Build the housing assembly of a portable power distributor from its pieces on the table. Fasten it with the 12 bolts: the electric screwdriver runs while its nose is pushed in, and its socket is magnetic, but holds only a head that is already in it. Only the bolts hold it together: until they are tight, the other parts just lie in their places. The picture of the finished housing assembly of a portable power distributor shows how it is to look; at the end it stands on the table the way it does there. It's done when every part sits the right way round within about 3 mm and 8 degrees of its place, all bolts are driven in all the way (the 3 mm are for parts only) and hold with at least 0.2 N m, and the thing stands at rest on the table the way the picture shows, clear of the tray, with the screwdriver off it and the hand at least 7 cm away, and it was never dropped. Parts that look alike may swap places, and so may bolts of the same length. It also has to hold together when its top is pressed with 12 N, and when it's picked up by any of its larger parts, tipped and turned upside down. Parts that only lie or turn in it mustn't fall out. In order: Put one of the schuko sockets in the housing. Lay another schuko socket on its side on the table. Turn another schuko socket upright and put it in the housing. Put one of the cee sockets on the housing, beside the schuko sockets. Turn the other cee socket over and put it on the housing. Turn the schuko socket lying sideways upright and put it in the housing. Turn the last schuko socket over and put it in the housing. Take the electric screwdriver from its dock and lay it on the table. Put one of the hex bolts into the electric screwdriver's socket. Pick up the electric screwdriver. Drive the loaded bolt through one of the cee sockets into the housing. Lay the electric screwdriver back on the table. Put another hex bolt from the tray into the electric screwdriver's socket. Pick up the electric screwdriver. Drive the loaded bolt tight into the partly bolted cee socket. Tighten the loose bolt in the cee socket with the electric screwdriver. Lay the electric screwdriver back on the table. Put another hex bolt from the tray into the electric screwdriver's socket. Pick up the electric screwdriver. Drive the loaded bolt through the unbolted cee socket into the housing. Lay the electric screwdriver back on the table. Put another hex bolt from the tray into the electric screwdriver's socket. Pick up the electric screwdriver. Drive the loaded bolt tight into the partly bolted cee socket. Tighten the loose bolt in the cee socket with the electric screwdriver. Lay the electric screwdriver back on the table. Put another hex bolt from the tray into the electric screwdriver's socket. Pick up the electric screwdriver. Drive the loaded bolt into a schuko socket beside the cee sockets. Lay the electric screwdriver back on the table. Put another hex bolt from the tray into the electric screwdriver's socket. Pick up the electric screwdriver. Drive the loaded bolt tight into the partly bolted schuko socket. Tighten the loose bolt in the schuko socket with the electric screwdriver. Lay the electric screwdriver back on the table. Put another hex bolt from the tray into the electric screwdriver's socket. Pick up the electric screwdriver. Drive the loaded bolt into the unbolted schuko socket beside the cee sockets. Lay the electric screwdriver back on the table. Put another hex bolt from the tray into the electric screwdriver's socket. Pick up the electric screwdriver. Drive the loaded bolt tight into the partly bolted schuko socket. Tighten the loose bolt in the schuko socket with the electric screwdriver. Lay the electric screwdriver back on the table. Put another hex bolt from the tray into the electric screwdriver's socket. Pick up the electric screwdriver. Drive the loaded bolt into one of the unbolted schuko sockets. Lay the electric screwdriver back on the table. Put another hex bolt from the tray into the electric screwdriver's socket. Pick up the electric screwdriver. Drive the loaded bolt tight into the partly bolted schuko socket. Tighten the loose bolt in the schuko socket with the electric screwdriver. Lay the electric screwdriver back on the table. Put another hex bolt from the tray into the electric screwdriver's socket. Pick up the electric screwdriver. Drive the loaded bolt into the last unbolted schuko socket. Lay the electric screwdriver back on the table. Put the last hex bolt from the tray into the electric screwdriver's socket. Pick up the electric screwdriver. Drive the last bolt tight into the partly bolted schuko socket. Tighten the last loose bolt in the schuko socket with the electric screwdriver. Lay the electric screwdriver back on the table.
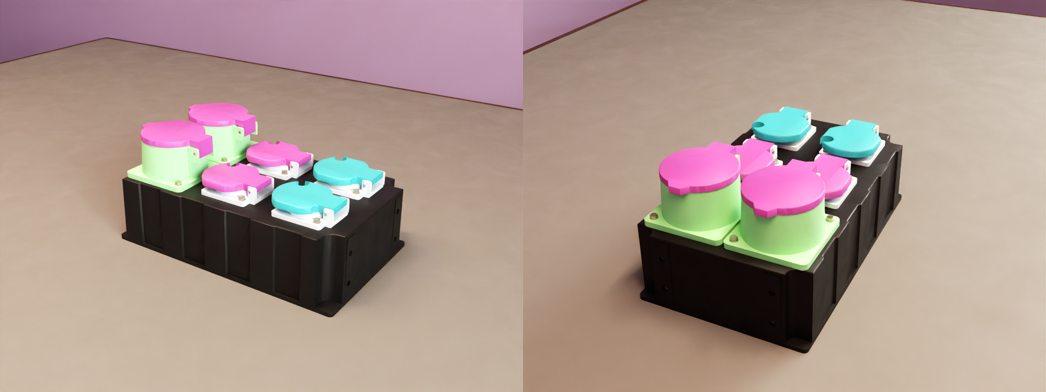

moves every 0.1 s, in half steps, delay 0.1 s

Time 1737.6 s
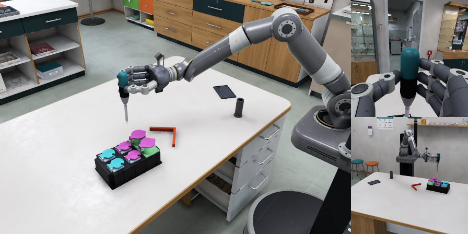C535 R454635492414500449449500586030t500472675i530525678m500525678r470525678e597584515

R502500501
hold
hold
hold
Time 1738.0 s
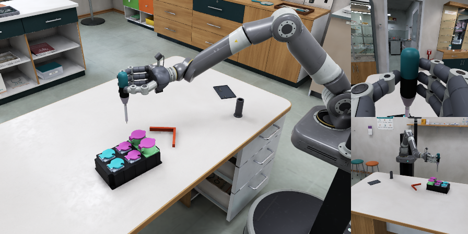C535 R454635492414500449449500586030t500472675i530525678m500525678r470525678e597584515

hold
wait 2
R500504500
R502518501
R503542500
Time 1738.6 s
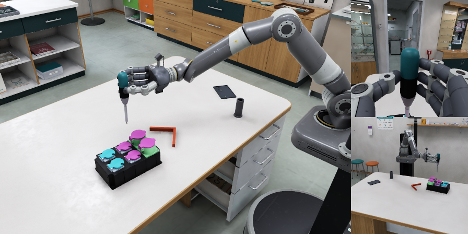C535 R454636492414500449449500586030t500472675i530525678m500525678r470525678e597584515

R504566498
R503578497
R500580497e467538499
R500570500
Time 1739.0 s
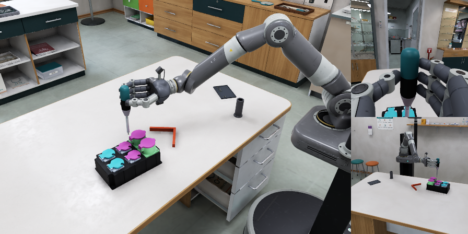C535 R454651492414500449449500586030t500472675i530525678m500525678r470525678e592589516

R501558498
R502542501
R502528501
R502514501
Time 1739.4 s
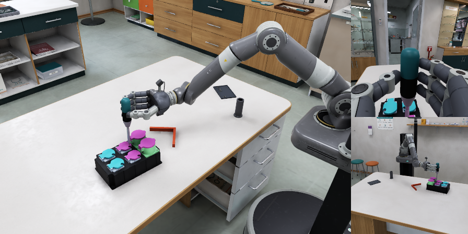C535 R454663492414500449449500586030t500472675i530525678m500525678r470525678e587596517

hold
hold
hold
hold
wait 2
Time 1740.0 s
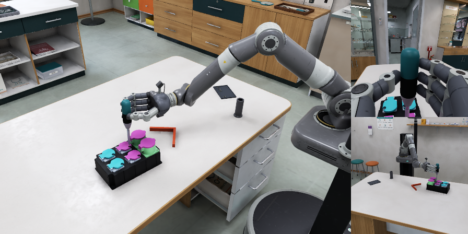C535 R454665492414500449449500586030t500472675i530525678m500525678r470525678e586598517

hold
hold
hold
hold
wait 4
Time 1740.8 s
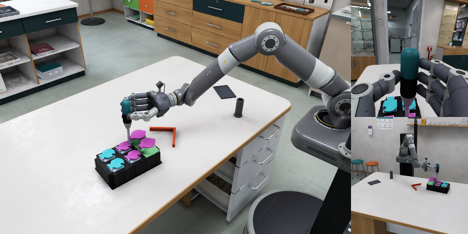C535 R454665492414500449449500586030t500472675i530525678m500525678r470525678e586598517

hold
hold
hold
hold
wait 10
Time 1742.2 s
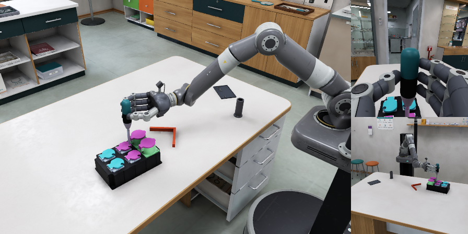C535 R454665492414500449449500586030t500472675i530525678m500525678r470525678e586598517

hold
hold
hold
hold
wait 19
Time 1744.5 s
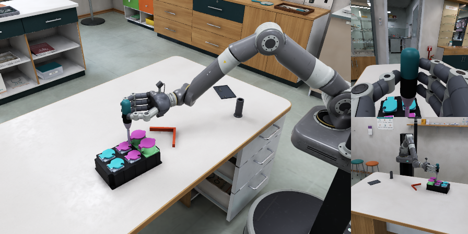C535 R454665492414500449449500586030t500472675i530525678m500525678r470525678e586598517

hold
hold
hold
hold
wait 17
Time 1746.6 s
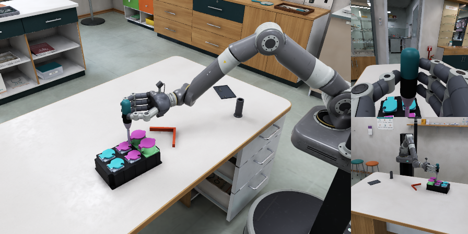C535 R454665492414500449449500586030t500472675i530525678m500525678r470525678e586598517

hold
hold
hold
hold
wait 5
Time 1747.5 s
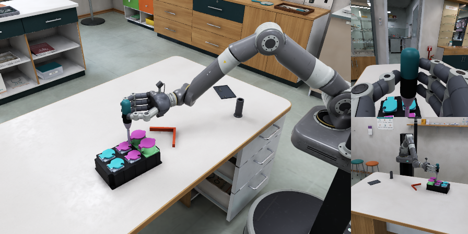C535 R454665492414500449449500586030t500472675i530525678m500525678r470525678e586598517

hold
R500502500
R500506503
R500510503
R499512502
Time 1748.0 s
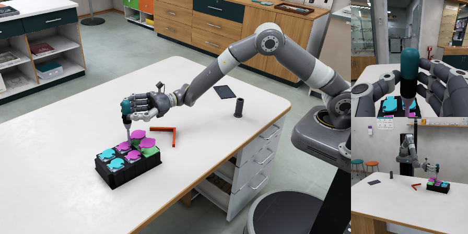C535 R454665492414500449449500586030t500472675i530525678m500525678r470525678e586598517

R500510500
R500506500
R501502498
R501500496
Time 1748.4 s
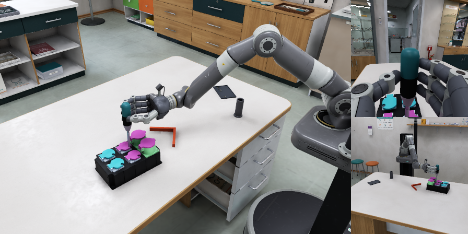C535 R454668492414500449449500586030t500472675i530525678m500525678r470525678e584600517

R504500498
R505500504
R500498506
R497498503
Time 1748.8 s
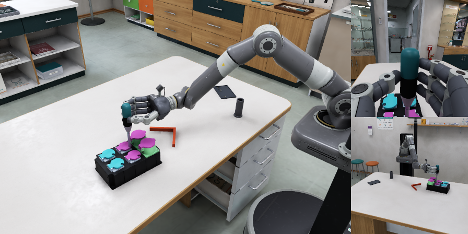C535 R454668493414500449449500586030t500472675i530525678m500525678r470525678e584600517

R497498497
R501498496
R505498497m500486496
R506498502
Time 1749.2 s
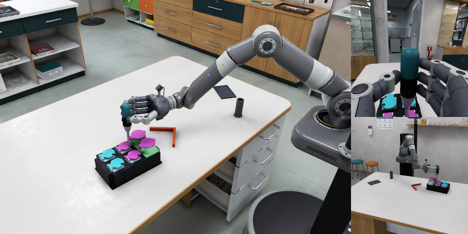C535 R454668492414500449449500586030t500472675i530525678m500525678r470525678e584600517

R500498506
R495498503
R497498497
R502500494
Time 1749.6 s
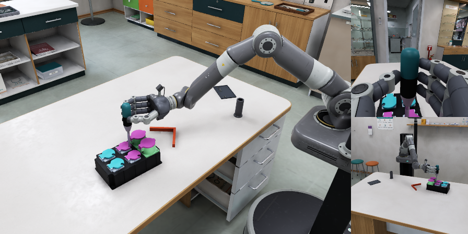C535 R454669493414500449449500586030t500472675i530525678m500525678r470525678e584600518

R507500498
R507498504
R502498504
R496500502
